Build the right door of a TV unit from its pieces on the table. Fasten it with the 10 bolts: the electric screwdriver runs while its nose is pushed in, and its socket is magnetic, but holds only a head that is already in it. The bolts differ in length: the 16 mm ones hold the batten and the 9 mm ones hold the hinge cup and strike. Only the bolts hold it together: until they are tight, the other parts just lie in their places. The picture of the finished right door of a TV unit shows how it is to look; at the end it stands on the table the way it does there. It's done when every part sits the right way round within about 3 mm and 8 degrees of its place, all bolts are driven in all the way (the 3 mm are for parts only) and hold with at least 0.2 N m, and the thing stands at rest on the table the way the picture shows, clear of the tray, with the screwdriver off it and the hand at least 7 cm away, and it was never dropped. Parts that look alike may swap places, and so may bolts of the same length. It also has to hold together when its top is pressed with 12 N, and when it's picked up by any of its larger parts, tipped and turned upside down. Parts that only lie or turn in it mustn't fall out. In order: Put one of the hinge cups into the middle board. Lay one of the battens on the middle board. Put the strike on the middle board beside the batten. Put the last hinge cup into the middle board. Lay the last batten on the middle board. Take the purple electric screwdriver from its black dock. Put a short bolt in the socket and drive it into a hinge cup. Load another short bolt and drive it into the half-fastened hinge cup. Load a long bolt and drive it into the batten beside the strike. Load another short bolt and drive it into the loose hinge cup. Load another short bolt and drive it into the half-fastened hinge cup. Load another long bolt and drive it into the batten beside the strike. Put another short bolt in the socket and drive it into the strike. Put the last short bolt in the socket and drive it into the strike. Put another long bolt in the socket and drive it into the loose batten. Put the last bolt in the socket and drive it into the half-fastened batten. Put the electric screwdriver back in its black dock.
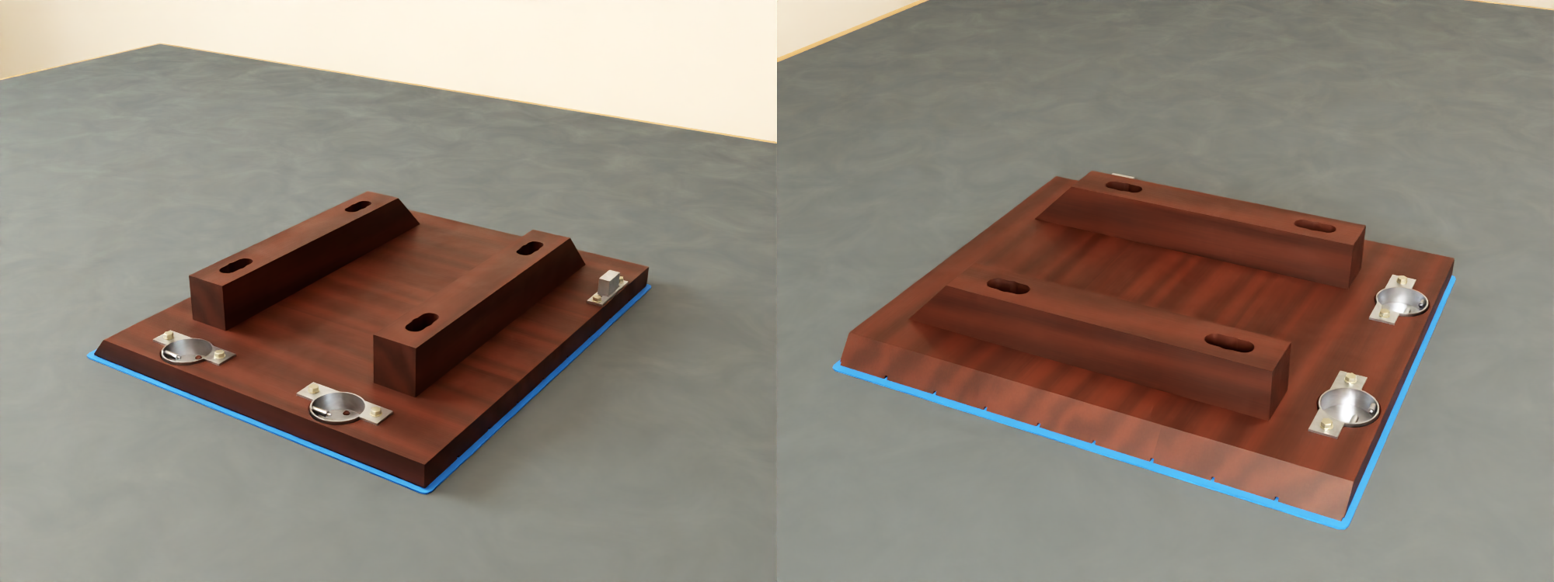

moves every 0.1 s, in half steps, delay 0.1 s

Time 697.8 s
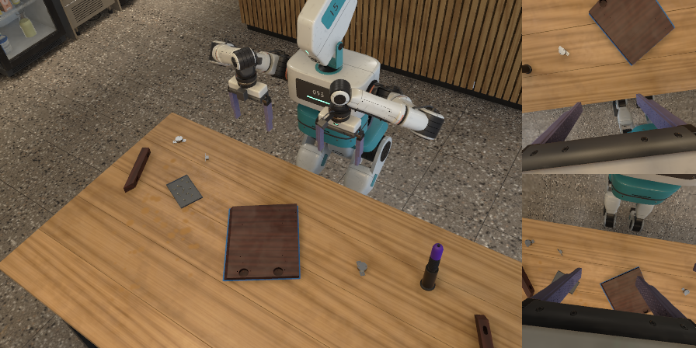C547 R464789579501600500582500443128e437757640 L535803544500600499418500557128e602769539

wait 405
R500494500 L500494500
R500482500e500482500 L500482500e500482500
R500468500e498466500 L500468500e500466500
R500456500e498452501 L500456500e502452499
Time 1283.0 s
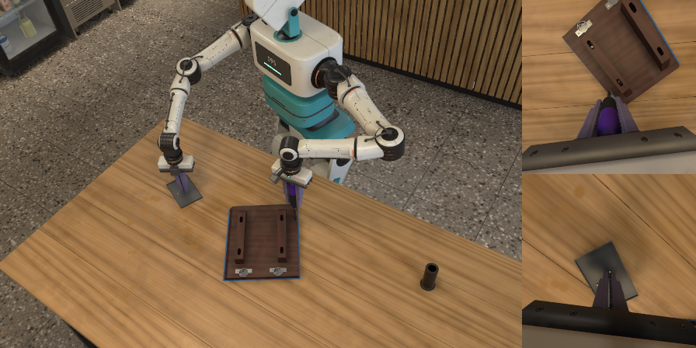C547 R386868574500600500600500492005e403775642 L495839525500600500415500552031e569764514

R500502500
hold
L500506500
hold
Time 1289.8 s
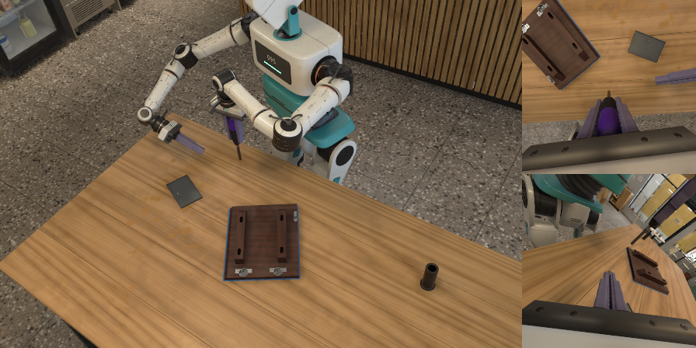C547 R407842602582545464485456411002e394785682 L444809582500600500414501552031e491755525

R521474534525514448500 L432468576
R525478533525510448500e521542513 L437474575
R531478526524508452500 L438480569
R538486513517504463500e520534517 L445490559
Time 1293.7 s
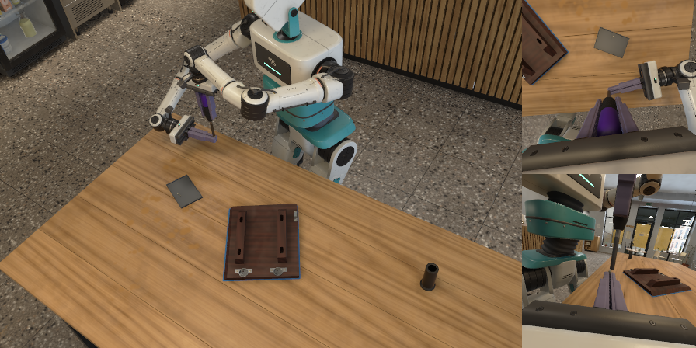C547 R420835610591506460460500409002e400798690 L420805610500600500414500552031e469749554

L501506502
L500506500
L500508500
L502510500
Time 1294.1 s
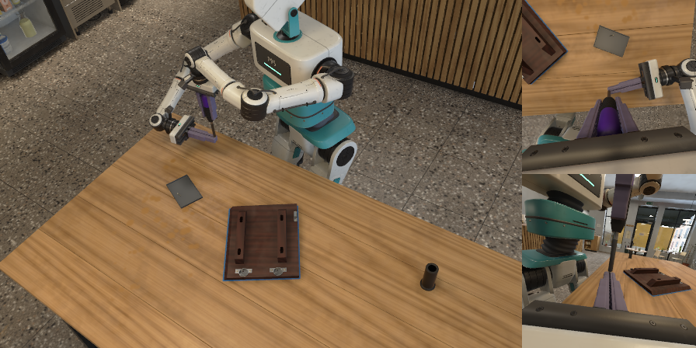C547 R420836610591507460460500409002e400798691 L420806611500600500415500552031e469750554

L502514500
L502514500
hold
hold
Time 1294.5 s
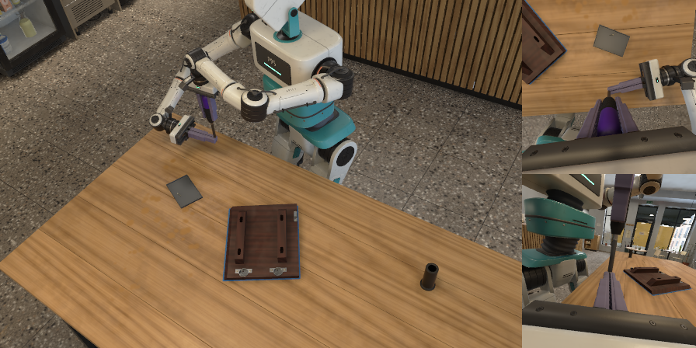C547 R420836610591508460460500409002e400798691 L421808611499600500415499552031e469750553

hold
hold
hold
L502504500
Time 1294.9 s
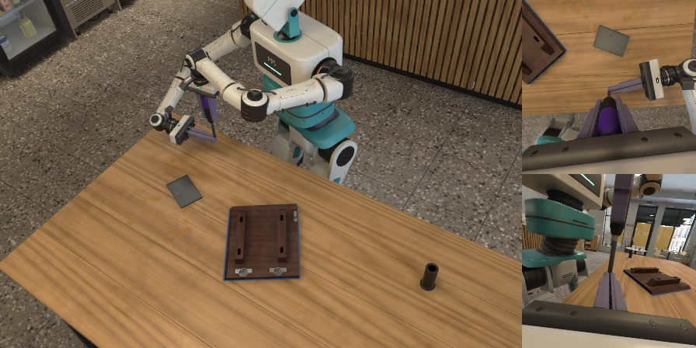C547 R420836610591507460459500409002e400798691 L420808611499600500414499552031e469750553

L502498500
L502494500500502498500
hold
hold
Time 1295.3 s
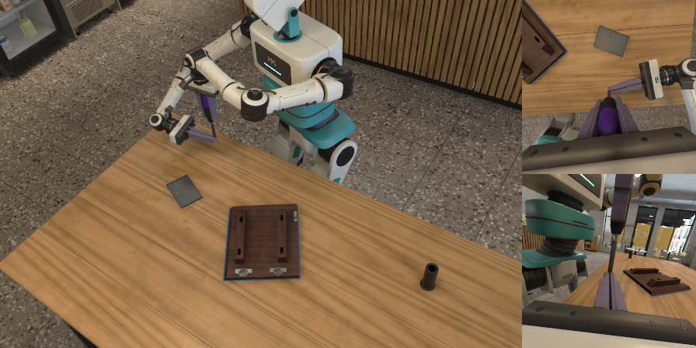C547 R420835610591507460460500409002e400798691 L421806611500600500415500552031e469750554

hold
hold
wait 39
R500498500500500500515
hold
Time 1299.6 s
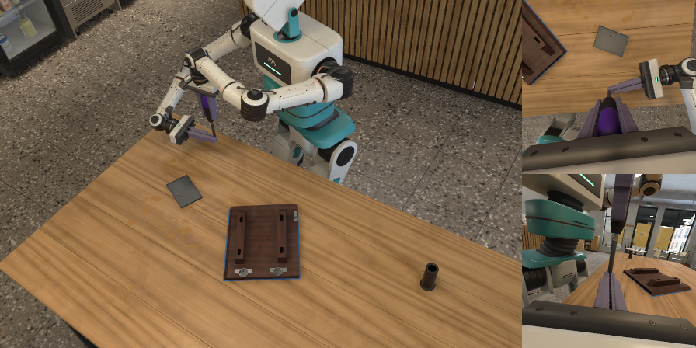C547 R420835610591507460460500409002e400798691 L421807611500600500415500552031e469750554

hold
hold
hold
hold
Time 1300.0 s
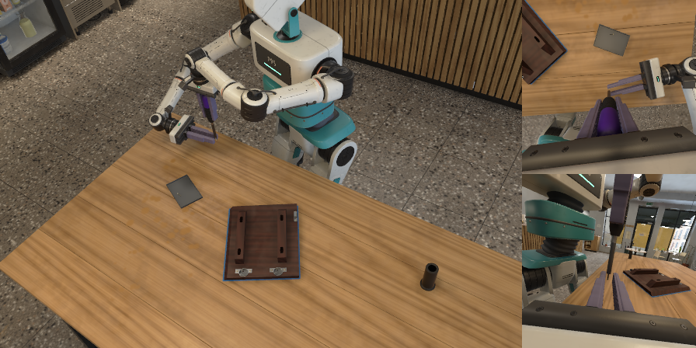C547 R420835610591507460460500409017e400798691 L421807611500600500415500552031e469750554

hold
R486502507 L500482500
R464500514 L499462498
R454502513491498512500 L506466477
R453508505478496530500 L518488445
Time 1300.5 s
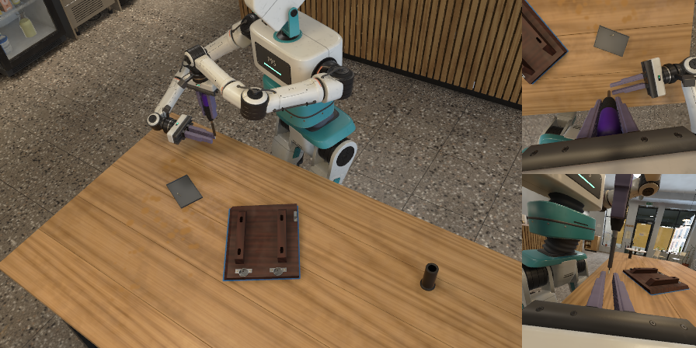C547 R414835612591507460460498409017e399797688 L421802610500600500415500552031e470747552

R466514494472492540500 L524504419
R481516485468488548500 L524512409
R488518481465486549500 L524516409
R486518482465484549500 L526516410
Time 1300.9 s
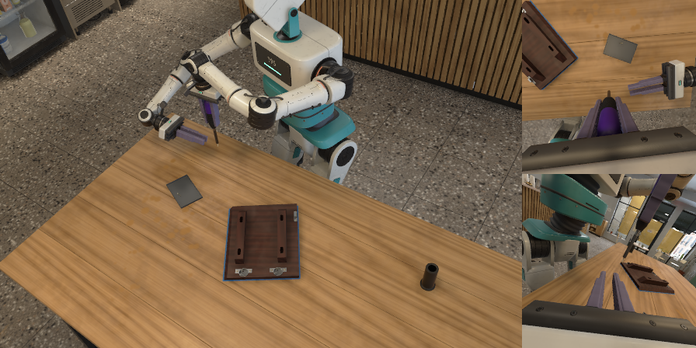C547 R409837611589524462469470410017e398795687 L425803595500600501415499552031e477749541

R486518482467480550500 L525514407
R486516482470478548500 L523514405
R485516484470476546500 L525514403
R483518486470472546500e492480500 L528516402
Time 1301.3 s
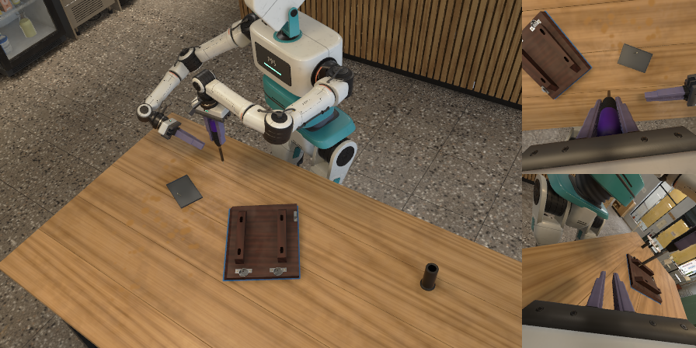C547 R406841607582546465499441419017e396792687 L431807574500600501415500553031e488753527

R483516484472470547500 L527516404
R483516484475466545500 L525516405
R481516483477464544500 L523516407
R481518483479462542500 L525516407
